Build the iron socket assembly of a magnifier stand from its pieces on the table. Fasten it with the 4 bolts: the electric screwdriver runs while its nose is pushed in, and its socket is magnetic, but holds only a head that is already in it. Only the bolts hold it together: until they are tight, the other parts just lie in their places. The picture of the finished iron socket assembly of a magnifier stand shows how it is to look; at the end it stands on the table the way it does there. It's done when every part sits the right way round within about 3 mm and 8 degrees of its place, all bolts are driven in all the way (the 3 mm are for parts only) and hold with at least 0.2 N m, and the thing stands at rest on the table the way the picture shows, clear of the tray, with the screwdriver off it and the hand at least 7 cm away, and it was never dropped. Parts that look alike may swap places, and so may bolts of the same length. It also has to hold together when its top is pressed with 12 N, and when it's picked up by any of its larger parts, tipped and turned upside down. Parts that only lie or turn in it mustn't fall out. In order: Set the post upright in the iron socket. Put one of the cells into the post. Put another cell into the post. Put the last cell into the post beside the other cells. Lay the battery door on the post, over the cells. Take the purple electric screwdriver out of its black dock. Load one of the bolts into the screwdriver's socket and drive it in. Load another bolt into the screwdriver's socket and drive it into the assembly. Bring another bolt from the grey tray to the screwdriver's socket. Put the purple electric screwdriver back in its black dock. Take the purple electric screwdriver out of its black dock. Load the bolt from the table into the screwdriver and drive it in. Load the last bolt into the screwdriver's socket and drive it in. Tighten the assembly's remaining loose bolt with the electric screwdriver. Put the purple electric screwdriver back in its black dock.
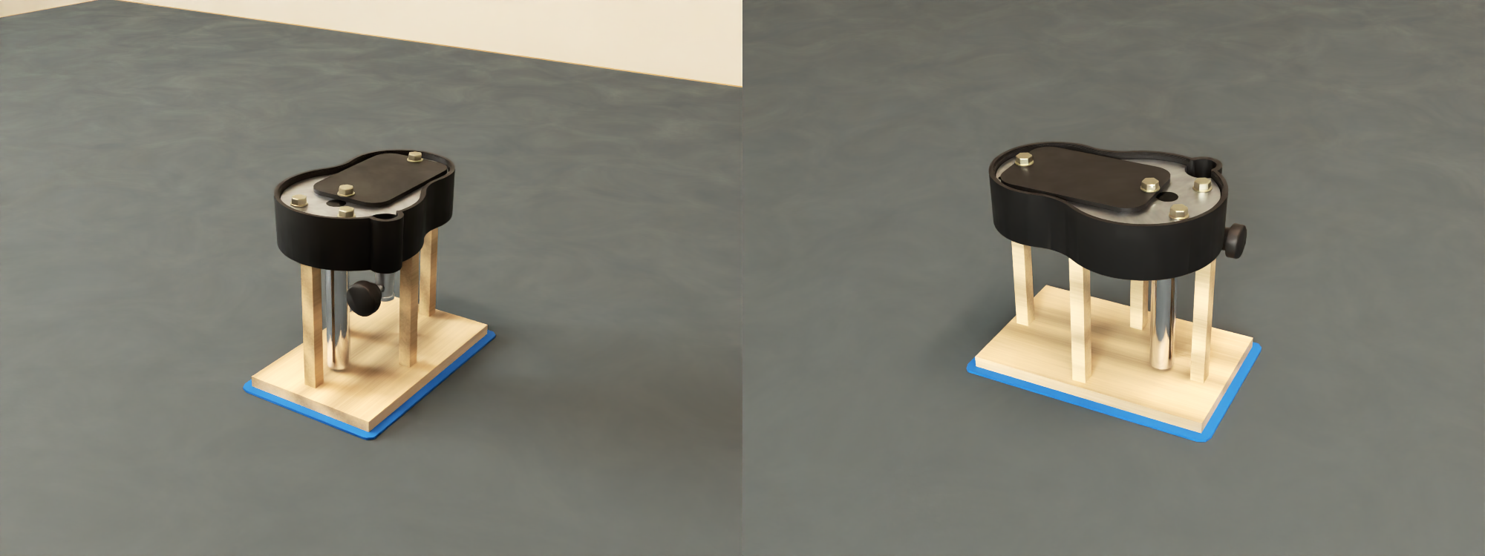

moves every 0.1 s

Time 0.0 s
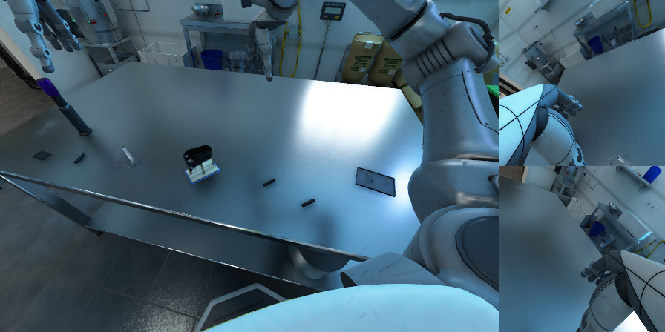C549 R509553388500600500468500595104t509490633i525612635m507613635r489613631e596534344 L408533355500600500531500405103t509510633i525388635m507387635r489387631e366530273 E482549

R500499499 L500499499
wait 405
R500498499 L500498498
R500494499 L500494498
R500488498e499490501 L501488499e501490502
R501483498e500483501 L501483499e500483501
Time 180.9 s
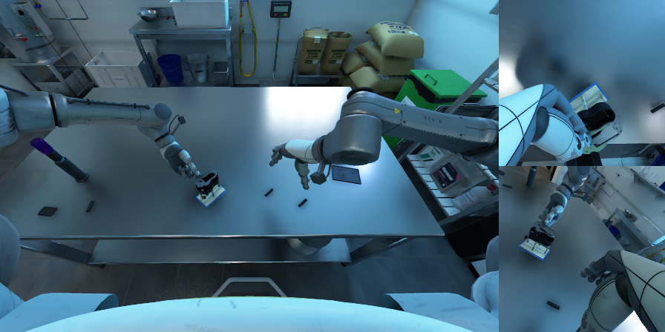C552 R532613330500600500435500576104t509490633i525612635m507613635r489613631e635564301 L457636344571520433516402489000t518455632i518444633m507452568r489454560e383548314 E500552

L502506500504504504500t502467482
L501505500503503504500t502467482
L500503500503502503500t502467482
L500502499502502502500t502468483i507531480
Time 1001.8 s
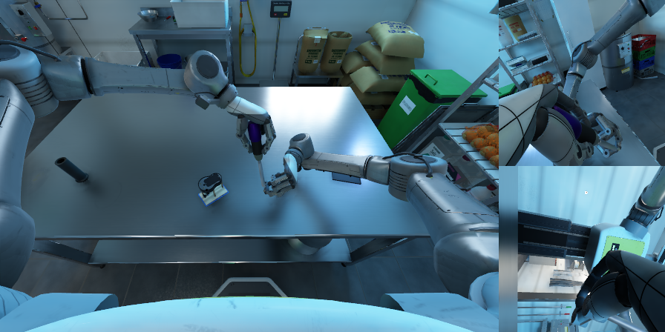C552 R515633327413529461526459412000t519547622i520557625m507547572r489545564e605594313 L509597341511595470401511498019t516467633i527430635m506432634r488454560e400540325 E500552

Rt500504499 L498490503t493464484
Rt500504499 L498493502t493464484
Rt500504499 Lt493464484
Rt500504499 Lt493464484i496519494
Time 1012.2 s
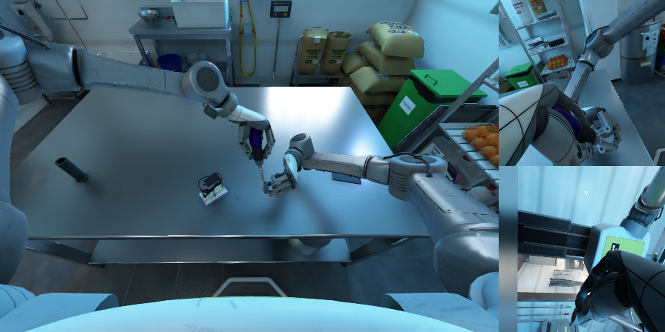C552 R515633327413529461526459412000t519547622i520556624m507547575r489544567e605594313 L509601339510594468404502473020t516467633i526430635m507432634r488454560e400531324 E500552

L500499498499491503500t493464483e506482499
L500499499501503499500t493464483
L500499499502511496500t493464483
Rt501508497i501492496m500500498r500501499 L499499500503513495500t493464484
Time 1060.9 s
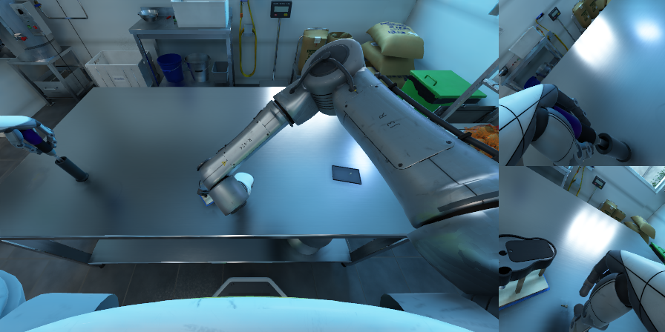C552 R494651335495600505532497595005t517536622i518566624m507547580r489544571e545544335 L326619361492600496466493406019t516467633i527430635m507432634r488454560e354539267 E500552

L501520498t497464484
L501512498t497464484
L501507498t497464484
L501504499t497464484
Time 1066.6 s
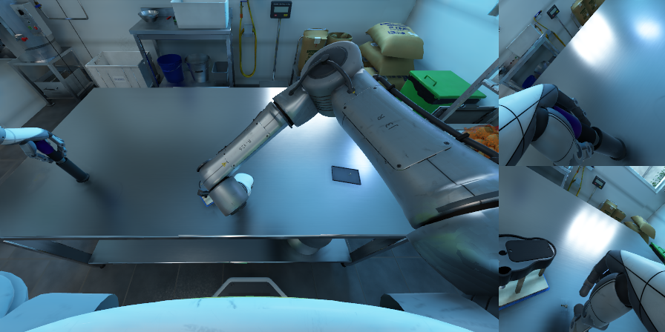C552 R494652335495600505532497595005t517536622i518566624m507547580r489544571e544545335 L325629361492600496466493406019t516467633i527430635m507432634r488454560e353544269 E500552

Lt497474490i498508497m499511495
Lt493498502i501482500m501491500r500502511
Lt488541500i502452493m501457497r499491542
Lt490560491i500435480m500436486r498450559
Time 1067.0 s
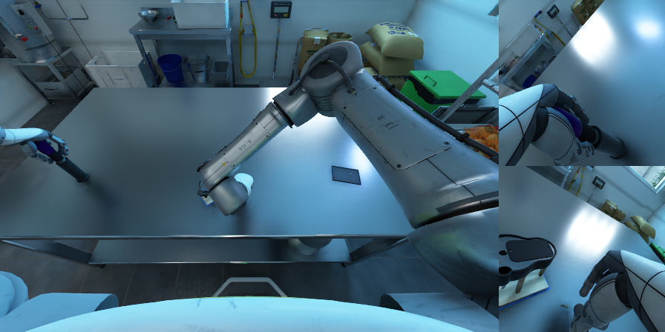C552 R494652335495600505532497595005t517536622i518566624m507547580r489544571e544545336 L325629360492600496466493406026t516467634i527421635m507427634r489456566e353543269 E500552

Lt492561483i499451481m499438478r498406537
Lt496537482i496476486r501417510
Lt498518488i497490492m499486489r502454490
L501498499r502487493
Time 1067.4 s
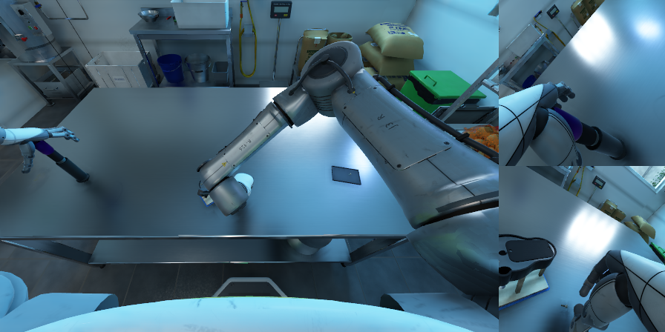C552 R494652335495600505532497595005t517536622i518566624m507547580r489544571e544545335 L325629361492600496466493406103t506535619i525361615m507358613r488365613e353543269 E500552

Lt500504496r501492495
Lt500502497i500499499r500494496
L502495499
L502491499
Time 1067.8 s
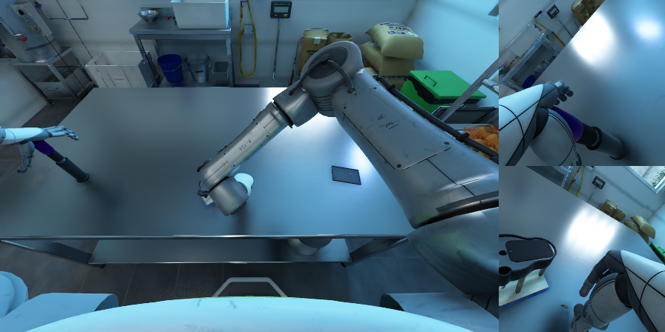C552 R494652335495600505532497595005t517536622i518566624m507547580r489544571e544545335 L325629361492600496466493406103t506539615i525358612m506357612r489357608e354543269 E500552

L501481499
L501472499
L502464498
L502459498
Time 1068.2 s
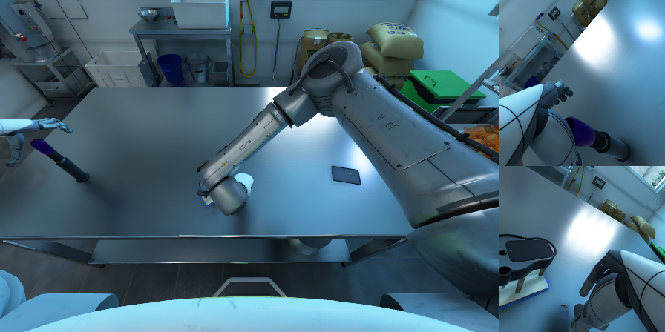C552 R494652335495600505532497595005t517536622i518566624m507547580r489544571e544545335 L325618361492600496466494406103t506539615i525358612m506357612r489357608e353538266 E500552

L502463499
L502472499
L501483499
hold
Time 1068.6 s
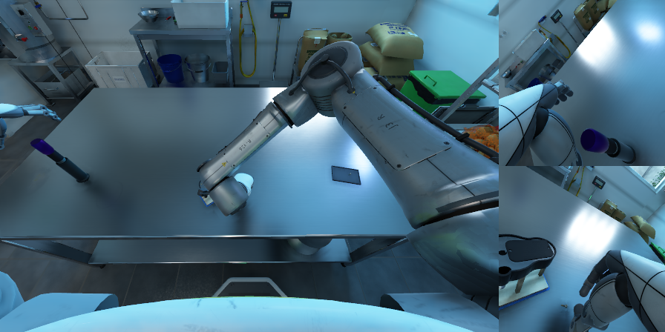C552 R494652335495600505532497595005t517536622i518566624m507547580r489544571e544545336 L325606361492600496466494406103t506539615i525358612m506357612r489357608e353533264 E500552

hold
hold
hold
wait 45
L501497499
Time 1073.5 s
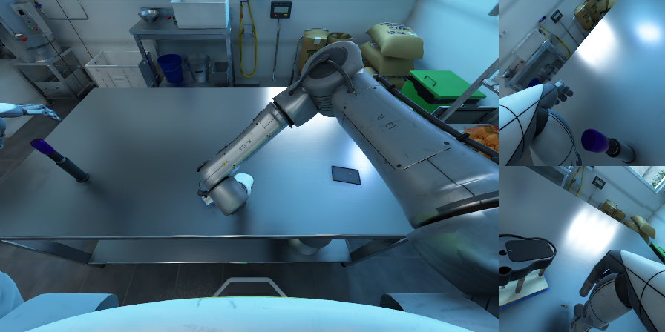C552 R494652335495600505532497595005t517536622i518566624m507547580r489544571e544545336 L326606361492600496466493406103t506539615i525358612m506357612r489357608e354533264 E500552

L500492499498500500500
L499486498495500500500
L498484498494500500500
L498485498495499499500
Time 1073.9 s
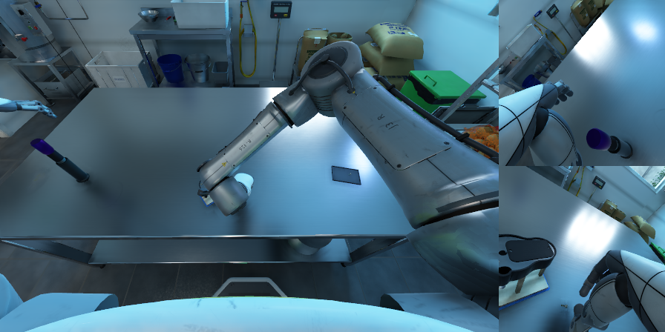C552 R494652335495600505532497595005t517536622i518566624m507547580r489544571e544545335 L324601360492599490466488407103t506539615i525358612m506357612r489357608e354532267 E500552

L500491497
L501496498499500500500
hold
hold
hold
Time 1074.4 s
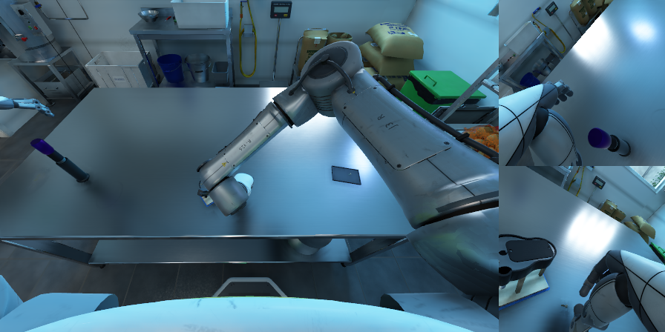C552 R494652335495600505532497595005t517536622i518566624m507547580r489544571e544545335 L324600360493599488466486407103t506539615i525358612m506357612r489357608e355531268 E500552

Li500500501
Lt500496504i501504506m500503503r500505504
Lt501488510i501515515m500509510r498537514
Lt502477516i501522519m500518517r498581499
Lt502477514i500523516m500528519r500587471
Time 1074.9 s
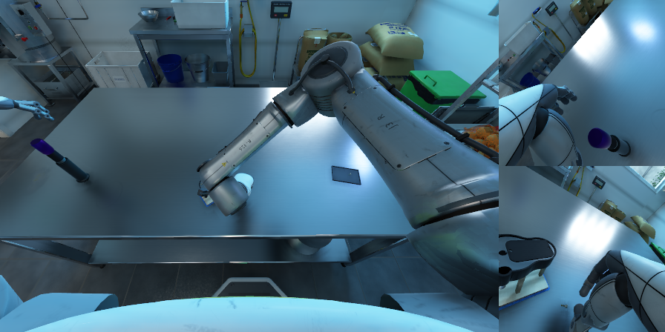C552 R494652335495600505532497595005t517536622i518566624m507547580r489544571e544545335 L324600360493599488466486407103t507528625i526370625m506366622r486398621e355531268 E500552

Li500515508m500520513r503559452
Lt501491503i500510504m500512506
hold
Lr500500494
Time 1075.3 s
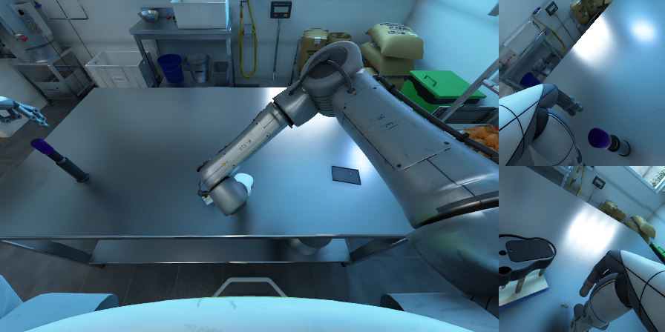C552 R494652335495600505532497595005t517536622i518566624m507547580r489544571e544545335 L324600360493599488466486407103t509510633i525390636m506386635r489457574e355531268 E500552

Lr500500497
hold
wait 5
Lt501495501i500499500m500503501
Lt501492501i500503500m500507501
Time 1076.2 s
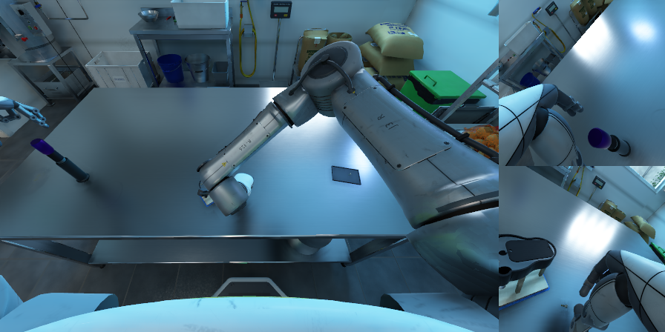C552 R494652335495600505532497595005t517536622i518566624m507547580r489544571e544545335 L324600360493599488466486407103t509509633i525390636m506387635r489457571e355531268 E500552

Lt502489501i500506500m500510501
Lt502489500i500509499m501511499
Lt502490500i500509499m501511499
Lt501491500i500510500m500510500
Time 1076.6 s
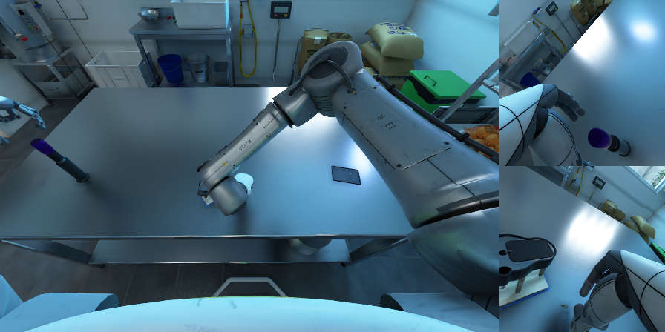C552 R494652335495600505532497595005t517536622i518566624m507547580r489544571e544545335 L324600360493599488466486407075t511494634i525402635m507402635r489457571e355531268 E500552

Lt501495500i500505500m500505500
Lt501497500i500506500m500505500
Lt500496500i500502500m500502500
Lt501482498i500509500m500509499r500499498
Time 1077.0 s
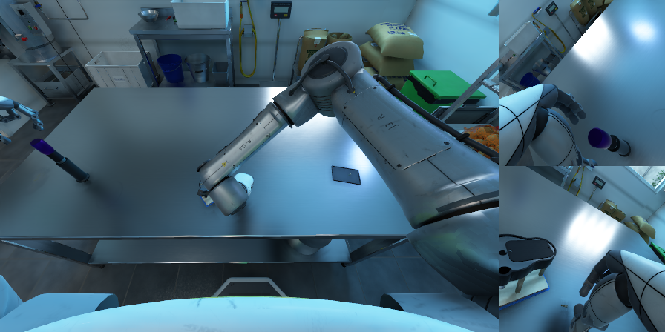C552 R494652335495600505532497595005t517536622i518566624m507547580r489544571e544545335 L324600360493599488466486407064t512488634i525408635m507408635r489457571e355531268 E500552

Lt502468494i499515499m499516497r500500497
Lt499504500i501500500m500500501r500500501
Li501494500m500494501
hold
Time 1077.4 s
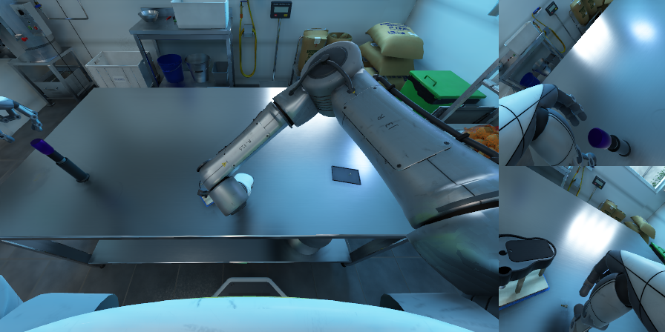C552 R494652335495600505532497595005t517536622i518566624m507547580r489544571e544545335 L324600360493599488466486407058t513485634i526411635m507411635r489457571e355531268 E500552

hold
hold
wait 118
L502501498
L502509497
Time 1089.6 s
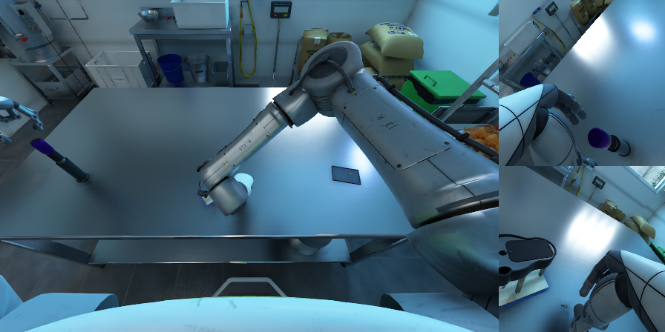C552 R494652335495600505532497595005t517536622i518566624m507547580r489544571e544545335 L324600360493599488466486407063t512489634i526409635m507409635r489457572e355532268 E500552

L503518497501500499500
L503527498501500498500
L503533499
L503534499
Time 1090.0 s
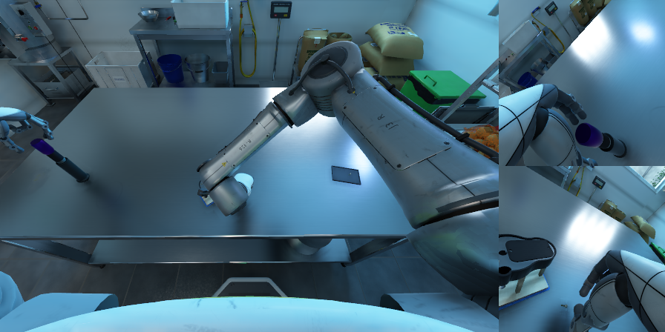C552 R494652335495600505532497595005t517536622i518566624m507547580r489544571e544545336 L325612360495599488466487407063t512489634i526409635m507409635r489457572e354536269 E500552

L503533499
L502530498501500500500
L502527499
L502521499e503513510
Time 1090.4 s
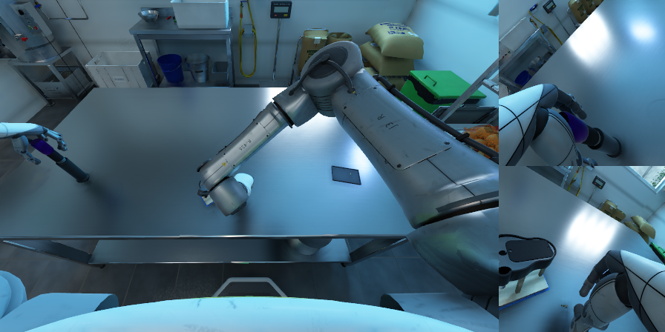C552 R494652335495600505532497595005t517536622i518566624m507547580r489544571e544545336 L325625360495599489466488407063t512489634i526409635m507409635r489457572e354543271 E500552

L502514500
L502506500
L502502499
hold
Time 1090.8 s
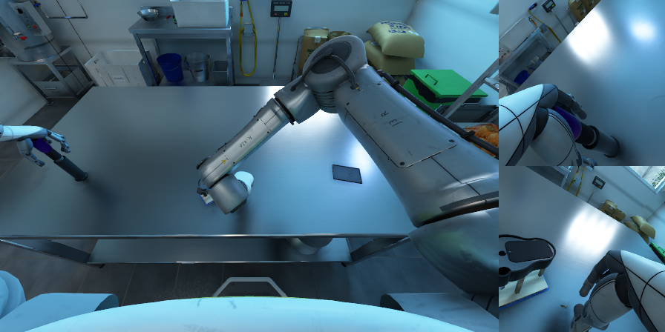C552 R494650335495600505532497595005t517536622i518566624m507547580r489544571e545543336 L326627360495599489466488407063t512489634i526409635m507409635r489457572e355543272 E500552

L501501498
hold
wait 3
L501502498
L501503498
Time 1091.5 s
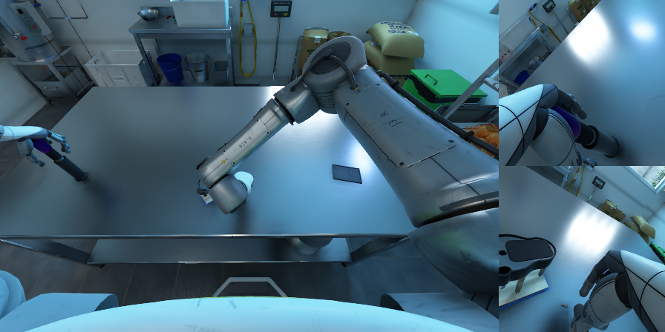C552 R494650335495600505532497595005t517536622i518566624m507547580r489544571e545543336 L326628360495599489466488407063t512489634i526409635m507409635r489457572e355543272 E500552

L501504499
hold
L501504498
hold
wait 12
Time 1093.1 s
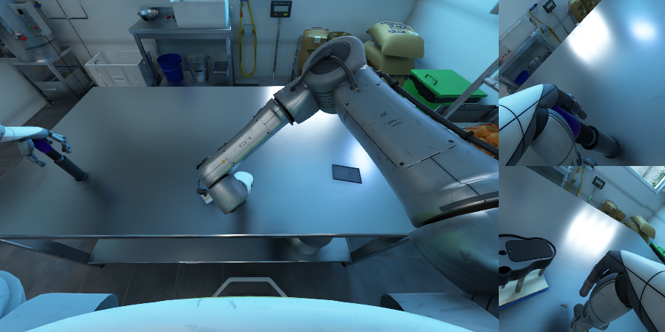C552 R493650335495600505532497595005t517536622i518566624m507547580r489544571e544543336 L325628361495599490466489407063t512489634i526409635m507409635r489457572e354543273 E500552

Le499515499
hold
L500504497
hold
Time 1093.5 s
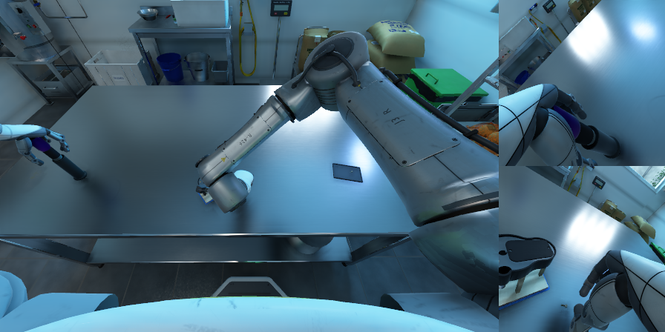C552 R493648335495600505532497595005t517536622i518566624m507547580r489544571e545542336 L325626361495599490466489407063t512489634i526409635m507409635r489457572e354544272 E500552

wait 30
Lt500499500
hold
hold
Lt500499501
hold
hold
hold
hold
Lt500499500
hold
hold
Lt500499499
hold
hold
hold
hold
Li500503500m500503500
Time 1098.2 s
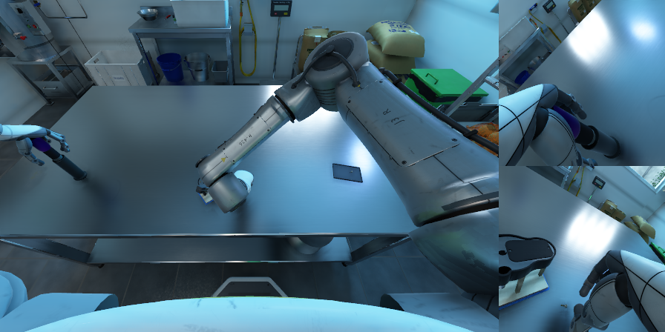C552 R493648335495600505532497595005t517536622i518566624m507547580r489544571e545542336 L325626360495599490466489407063t512488634i526409635m507409635r489457572e354544272 E500552

Li500505500m500505500
Li500505500
Lt500496500i500501500m500501500
Lt501484499i499505500m500504499r500500498
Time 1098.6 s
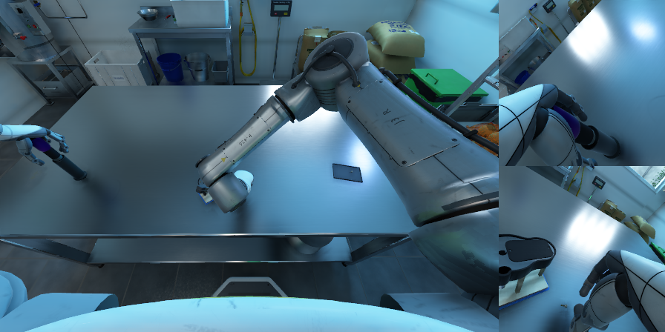C552 R493648335495600505532497595005t517536622i518566624m507547580r489544571e545542336 L325626360495599490466489407058t512488634i526414635m507414635r489457572e354544272 E500552

Lt502469495i499512498m500511497r500500497
Lt503462490i498518497m500517495r500500497
Lt498509501i500497500m500497501r500500501
Lt496520503i501490502m500491503
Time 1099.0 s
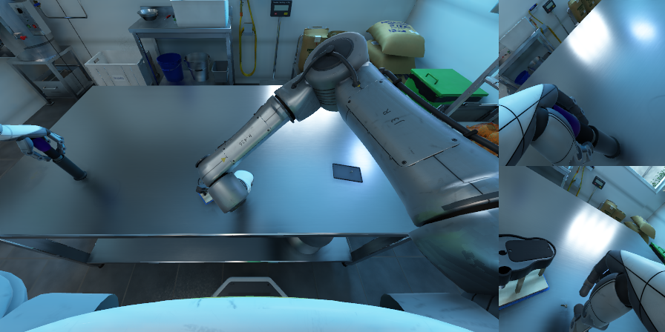C552 R493648335495600505532497595005t517536622i518566624m507547580r489544571e545542336 L325626361495599490466489407034t515472632i525422634m507422633r489457570e354544272 E500552

Lt496523504i501488502m500489504
Lt498514501i501496501m500497501r500500501
hold
Lt500497500i500504500m500503500
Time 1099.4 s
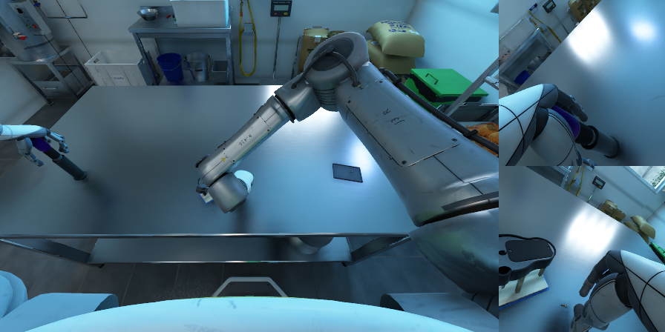C552 R493648335495600505532497595005t517536622i518566624m507547580r489544571e545542336 L325626360495599490466489407061t512492634i526415636m507415635r489457571e354544272 E500552

Lt500499500i500506500m500505500
Lt500497500i500502500m500501500
Lt501486499i499506499m500505498r500500498
Lt502471495i498512497m500511496r500500497
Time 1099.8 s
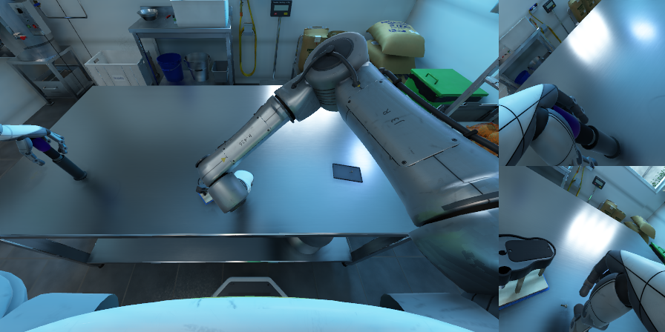C552 R493648335495600505532497595005t517536622i518566624m507547580r489544571e545542336 L325626360495599490466489407046t513483634i525421635m507420634r489457570e354544272 E500552

Lt503459489i498519495m499518494r500500497
Lt502470491i499513496m499513496r500500497
Lt498512503i501493501m500492503r500500503
Lt498503502i500499501m501498502r500500503
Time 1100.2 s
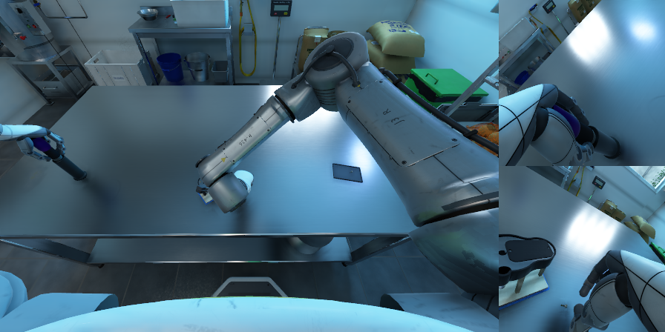C552 R493648335495600505532497595005t517536622i518566624m507547580r489544571e545542336 L325626361495599490466489407029t515471632i525425634m506425634r489457569e354544272 E500552

Lt500490499i500506500m501504500r500499500
Lt502472492i499515497m500514496r500500497
L501503498t503465486i498518494m499517493r500500497
Lt502470487i498517494r500500497
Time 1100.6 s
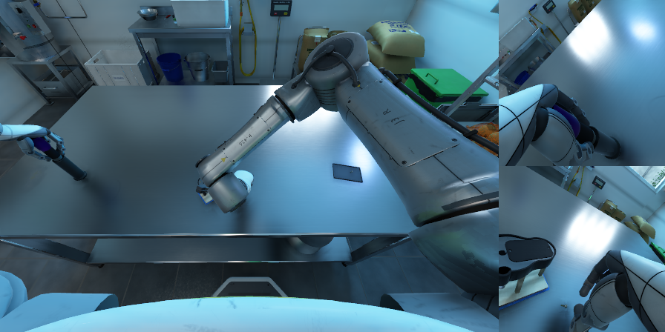C552 R493648335495600505532497595005t517536622i518566624m507547580r489544571e545542336 L325626361495599490466489407021t516466632i525428634m506429634r489456567e354544271 E500552

Lt502470488r500500497
Lt502470488r500499497
Lt502471487r500499497
Lt502470487r500499497
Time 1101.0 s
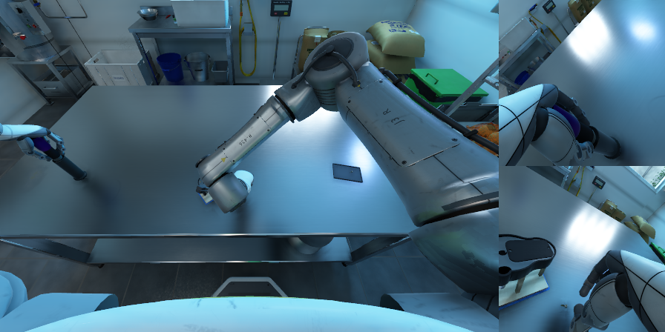C552 R494648335495600505532497595005t517536622i518566624m507547580r489544571e545542336 L326626361495599490466489407021t516466632i526429634m506429634r489455563e354544271 E500552

Lt502470487r500499497
Lt502471488
Lt502471488r500499498
Lt501471487r500499499
Lt501471487
Lt501471487
Lt501471488
Lt501471488
Lt501471488
Lt501471488
Lt501471488
Lt501471488
Lt501471488
Lt501471488m500514494
Lt500471488
Lt500471488
Lt500471488
Lt500471488
Lt500471488
Lt500471488
Lt500471488
Lt500471488
Lt500471488
Lt500471488
Lt500471488
Lt499471488
Lt499471488
Lt499471488
Lt499471488
Lt499471488
Lt499471488i497517494
Lt499471488
Lt499471488
Lt499471488
Lt499471488
Lt499471488
Lt498471488
Lt498471488
Lt498471488
Lt498471488
Lt498471488
Lt498471488
Lt498471488
Lt498471488
Lt498472488
Lt497472488
Lt497472488
Lt497471488
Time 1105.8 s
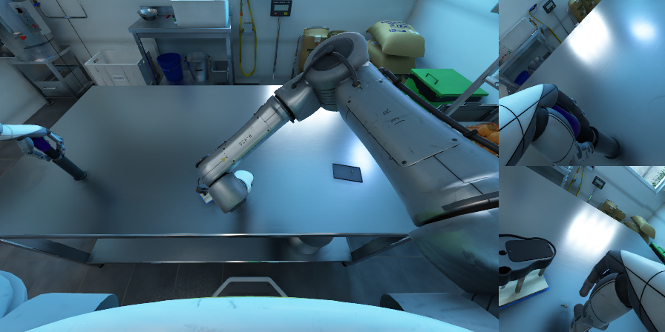C552 R494648335495600505532497595005t517536622i518566624m507547580r489544571e545542336 L326626361495599490466489407021t516466632i525429634m506429634r489454560e354544271 E500552

Lt497471488
Lt497471488
L500501497t497472488
L500498497t497472488
L500492497t497472488
L500484497t497472488
R501499499500500500500 L500474497t496472488
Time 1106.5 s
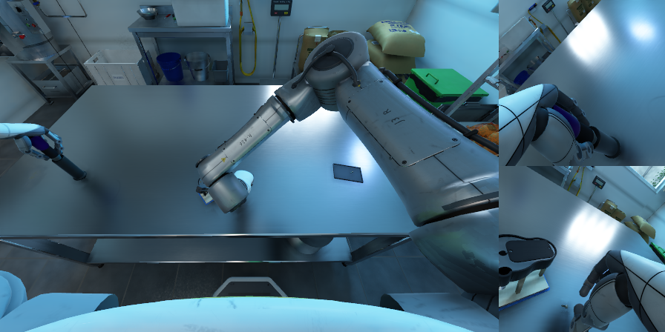C552 R494648334495600505532497595005t517536622i518566624m507547580r489544571e545542335 L326624360495599489466488407021t516466632i525429634m506429634r489454560e354542270 E500552

L502467497t496471488
R502499499 L503463498t496471488
L502461498t496471488
L502460499t496471488
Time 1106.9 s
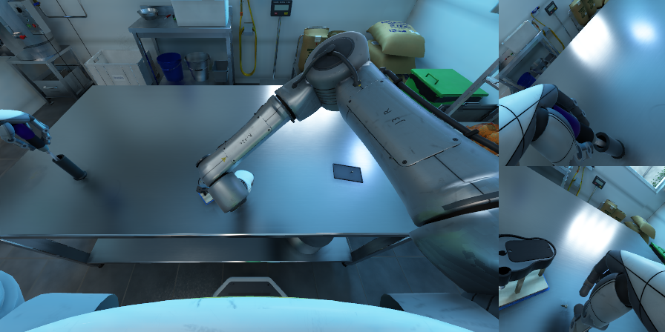C552 R494648335495600505532497595005t517536622i518566624m507547580r489544571e545542336 L326610360495599490466488407021t516466632i525429634m506429634r489454560e354535267 E500552

L502460499t496471488
L507463498499501500500t496471488
L515467497500502500500t496471488
L526472496500504500500t496471488
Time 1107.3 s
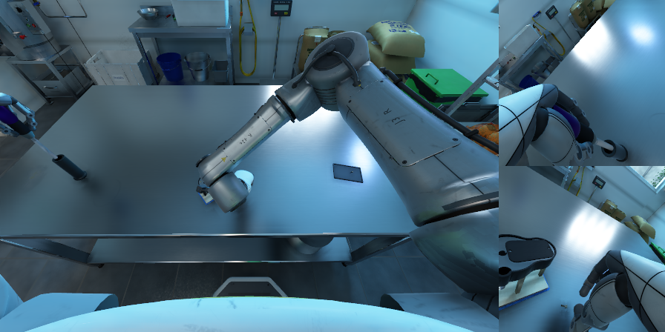C552 R494648335495600505532497595005t517536622i518566624m507547580r489544571e545542335 L329595359495599489465488407021t516466632i525429634m506430633r489454560e354529264 E500552

L537478494500506500500t495471488
L543484493500506499500t495472488
L546487493500507499500t495472488
L548489493500508499500t495471488
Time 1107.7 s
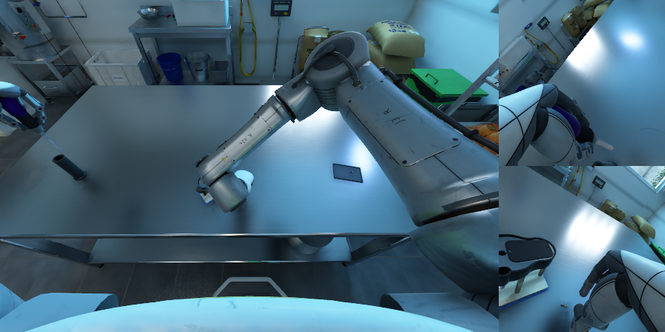C552 R494648335495600505532497595005t517536622i518566624m507547580r489544571e545542336 L346588357493599490456488411021t516467632i525429634m506430633r489454560e354524258 E500552

L549490492501507499500t495471488
L550491492501507499500t495471488
L550493492500508499500t495472488
L550494493500508499500t495472488
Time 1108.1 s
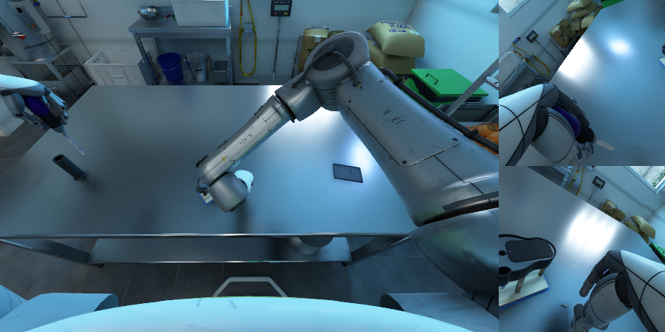C552 R494648335495600505532497595005t517536622i518566624m507547580r489544571e545542336 L366585354492599492447489416021t516467632i525429634m506430633r489454560e354522254 E500552

L550496493500508499500t495472488
L551498492500507499500t494471488
L552499492500507499500t494471488m500512495e502497509
L552501492500508499500t494471488
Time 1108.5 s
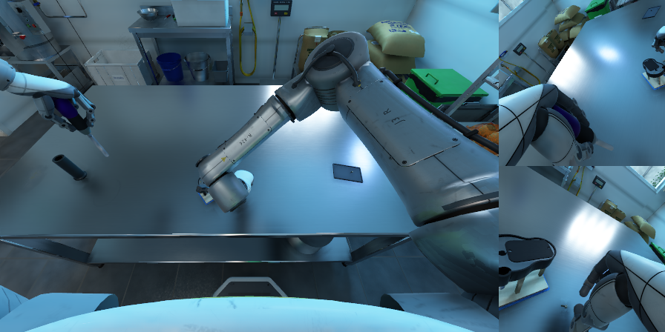C552 R494648335495600505532497595005t517536622i518566624m507547580r489544571e545542336 L388585352492599493438489422021t516467632i525429634m506430633r489454560e354521255 E500552

L552503493500508499500t494472488
L544503494500506499500t494472488
L534501496500505499500t494472488
L521500497t494472488
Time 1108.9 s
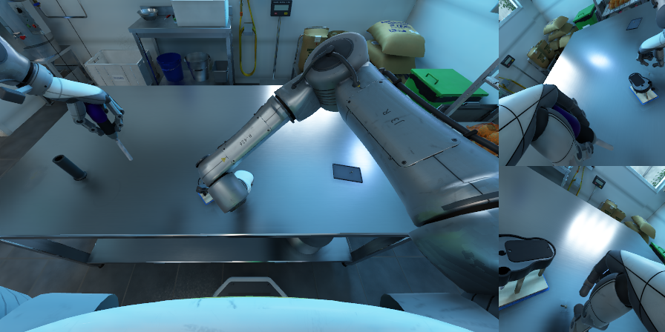C552 R494649335495600505532497595005t517536622i518566624m507547580r489544571e545542335 L406586350491599494430490429021t516467632i525429634m506430634r489454560e355521260 E500552

L509499498500501500500t494472488
Lt494472488
Lt493472488
Lt493472488
Lt493472488
